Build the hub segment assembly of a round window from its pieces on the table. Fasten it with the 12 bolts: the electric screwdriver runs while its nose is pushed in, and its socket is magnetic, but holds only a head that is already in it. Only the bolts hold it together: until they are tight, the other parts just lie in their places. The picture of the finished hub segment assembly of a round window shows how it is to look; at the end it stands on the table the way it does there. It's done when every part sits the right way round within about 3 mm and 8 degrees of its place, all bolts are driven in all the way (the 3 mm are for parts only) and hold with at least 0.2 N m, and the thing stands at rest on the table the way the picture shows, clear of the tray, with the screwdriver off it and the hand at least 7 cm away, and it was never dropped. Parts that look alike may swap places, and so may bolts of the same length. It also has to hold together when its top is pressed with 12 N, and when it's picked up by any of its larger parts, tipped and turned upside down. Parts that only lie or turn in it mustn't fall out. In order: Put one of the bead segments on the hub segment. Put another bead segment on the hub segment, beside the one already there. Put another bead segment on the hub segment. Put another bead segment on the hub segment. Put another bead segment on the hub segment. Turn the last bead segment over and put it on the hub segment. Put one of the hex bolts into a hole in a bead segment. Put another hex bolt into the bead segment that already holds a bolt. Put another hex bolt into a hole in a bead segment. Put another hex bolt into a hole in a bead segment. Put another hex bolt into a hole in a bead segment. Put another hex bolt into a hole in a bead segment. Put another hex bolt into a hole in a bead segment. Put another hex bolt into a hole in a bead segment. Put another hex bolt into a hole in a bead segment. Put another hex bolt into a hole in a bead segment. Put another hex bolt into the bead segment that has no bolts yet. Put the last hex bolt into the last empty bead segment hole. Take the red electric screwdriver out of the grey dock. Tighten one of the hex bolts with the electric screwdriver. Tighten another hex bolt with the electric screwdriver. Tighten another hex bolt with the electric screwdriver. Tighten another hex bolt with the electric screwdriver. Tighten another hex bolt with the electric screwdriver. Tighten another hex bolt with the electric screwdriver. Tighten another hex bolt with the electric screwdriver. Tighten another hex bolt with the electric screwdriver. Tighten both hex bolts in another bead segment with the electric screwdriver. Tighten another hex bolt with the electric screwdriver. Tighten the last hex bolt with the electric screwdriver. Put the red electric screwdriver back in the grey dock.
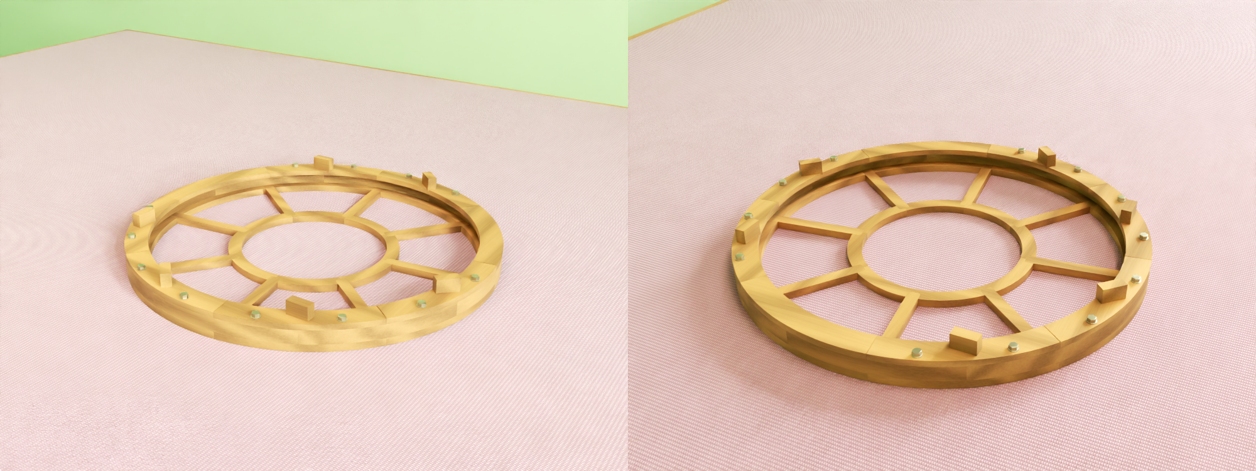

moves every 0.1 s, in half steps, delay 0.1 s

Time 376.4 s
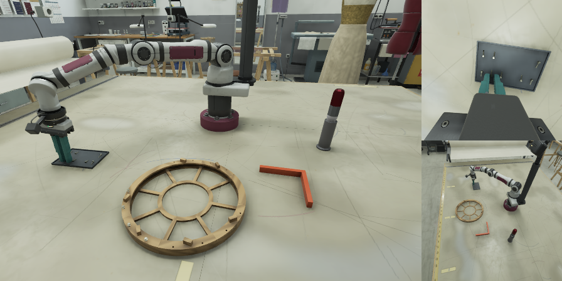C529 R378601403487599500599513489010

hold
R499502502500500500490
hold
hold
hold
R500502500
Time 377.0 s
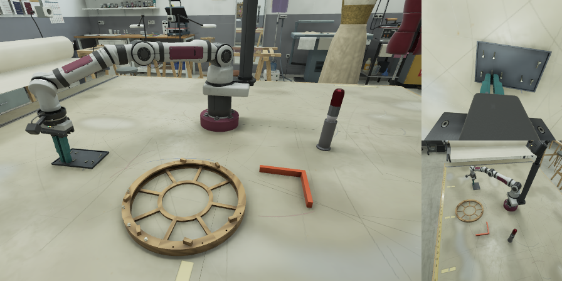C529 R378601403487599500599513489006

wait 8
R500494500
R503486499
R503470495497500501500
R507454488497498501500
R519448472495496501500
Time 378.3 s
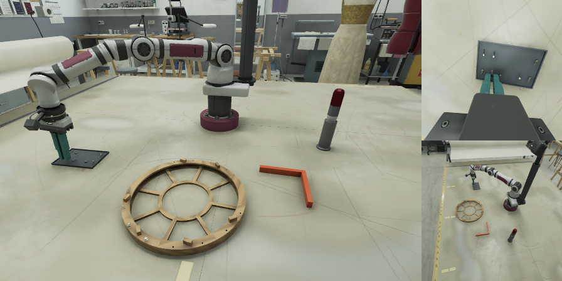C529 R378597402486599499598514489006

R533452457489494503500
R547462437484492504500
R558472423481488505500
R568478413479486504500
R575482410477486503500
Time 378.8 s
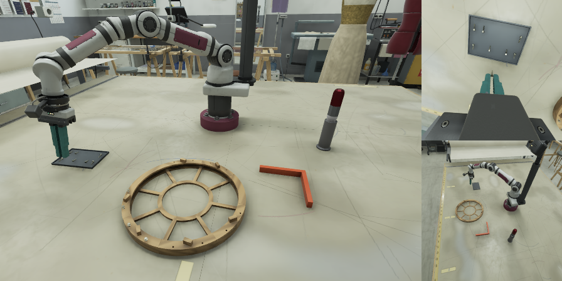C529 R391587385482597484598517496006

R578482412476486502500
R579480410474486501500
R583482412475486499500
R585488416476484497500
R588494422474484496500
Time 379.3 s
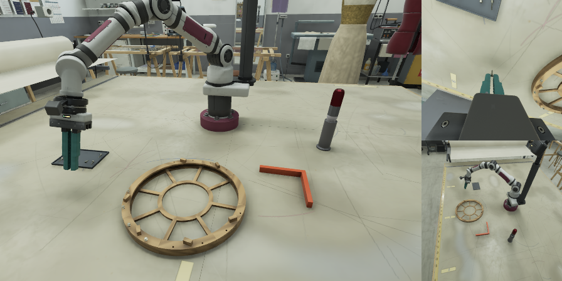C529 R411583363484591463598519504006

R592500427475484495500
R597502432476484493500
R598502433476484493500
R597504432476484493500
R596508429476484490500
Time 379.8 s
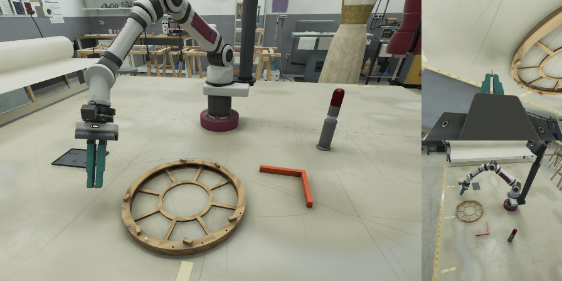C529 R433583347493583445598517512006

R599510428477484488500
R602508430477484488500
R607510434477484488500
R608512436478484487500
R600514441479484485500
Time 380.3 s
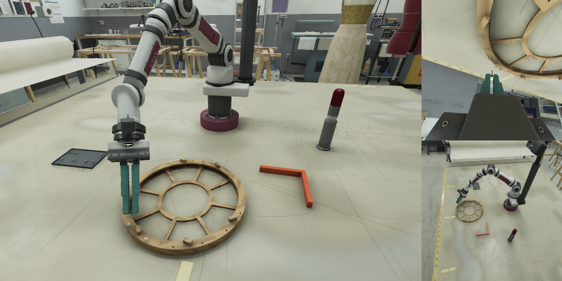C529 R458586330508571430597512522006

R592518448480484486500
R573520460484488488500
R555522470489492491500
R534518483491494495500
R517512491
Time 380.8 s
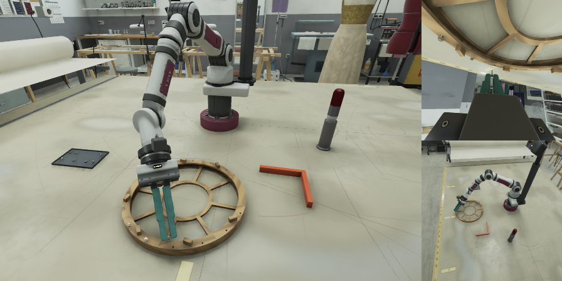C529 R478592319522560423595506531006

R504508498
hold
hold
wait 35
R500500500501502498500
R499504502502504492500
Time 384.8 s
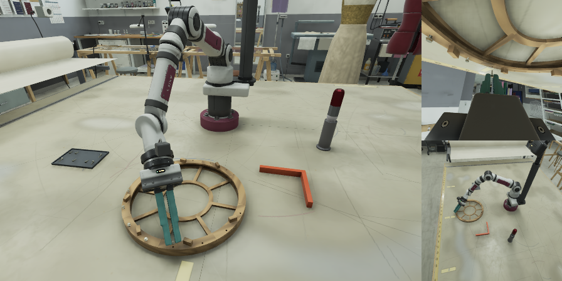C529 R478593319522560423595506532006

R499508502504506489500
R499510502503504490500
R500508500
R498506499
R498504499
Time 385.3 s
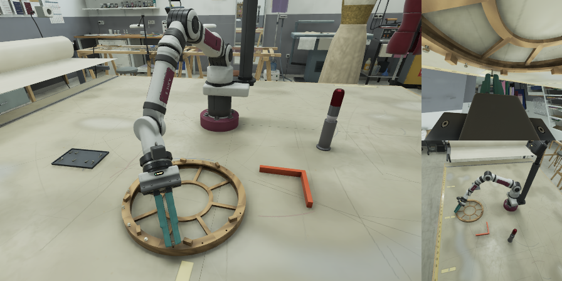C529 R478595319524560424596499529006

R500502500497502498500
R503502499492500498500
R503502499482500494500
R501500503473498491500
R498498503466500487500
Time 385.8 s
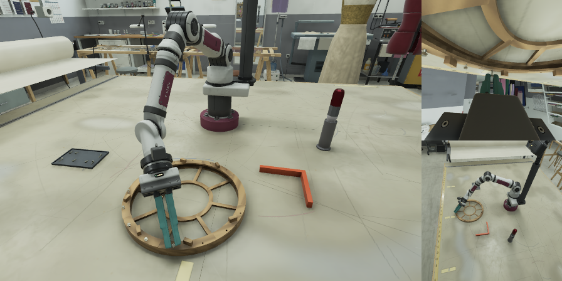C529 R478595319525552419596499529006

R497498505466500487500
R497498505468500490500
R495500504473500491500
R496502502481500493500
R499502502489500496500
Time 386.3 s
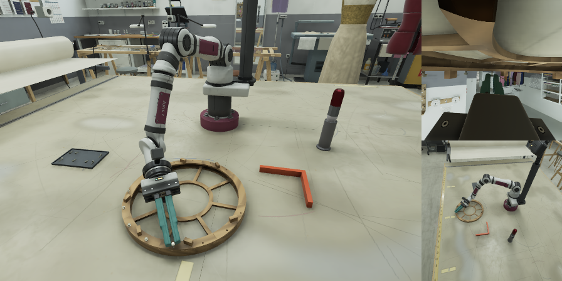C529 R478595320529527408596498529006

hold
hold
hold
hold
hold
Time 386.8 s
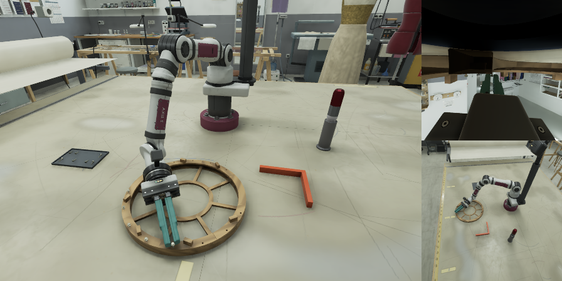C529 R478596320529523407596498529006

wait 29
R500500500500500500514
R500500500500500500507
hold
hold
hold
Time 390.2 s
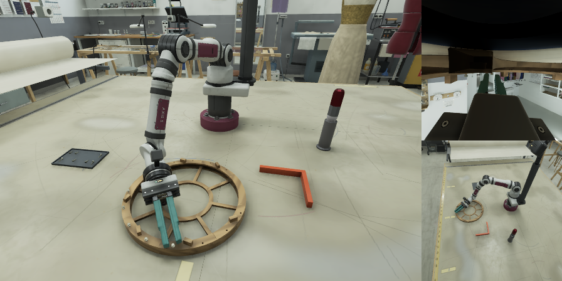C529 R478596320529523407596498530013

hold
hold
hold
hold
hold
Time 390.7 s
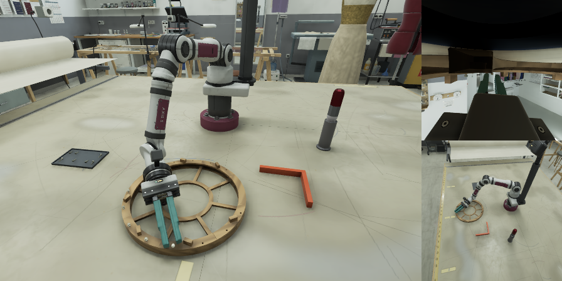C529 R478596320529523407596498530013

hold
hold
hold
hold
hold
